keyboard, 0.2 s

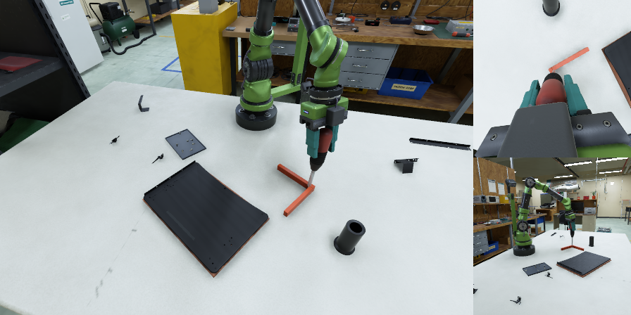R 199 376 423, 10 97 -22, -92 0 -40, 41. Camera 542, -2 69 73, 100 2 0

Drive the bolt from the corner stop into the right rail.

> q6 x10
